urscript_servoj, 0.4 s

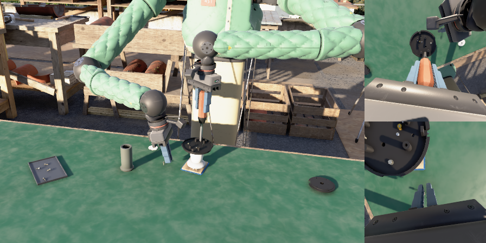R joints 41 34 -59 99 60 -83 -37, 728 -87 36, 0 25 -97, 100 0 0, 8. L joints 77 33 -90 112 77 -87 41, 671 16 217, 1 -1 -100, -63 -77 0, 29. Torso joints 775. Base. Camera 1753 144 668, -89 -16 -42, -19 98 3
servoj([0.7215, 0.5906, -1.0296, 1.7352, 1.0440, -1.4524, -0.6543]) # right
rq_move(236) # right
servoj([1.3418, 0.5686, -1.5628, 1.9579, 1.3357, -1.5231, 0.7086]) # left
rq_move(189) # left
set_torso([0.775])
set_base([0.000, 0.000, 0.0000])

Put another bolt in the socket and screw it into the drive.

servoj([0.7217, 0.5898, -1.0298, 1.7332, 1.0443, -1.4522, -0.6554]) # right
rq_move(233) # right
servoj([1.3404, 0.5604, -1.5637, 1.9489, 1.3350, -1.5261, 0.7081]) # left
rq_move(255) # left
set_base([0.000, 0.000, -0.0004])
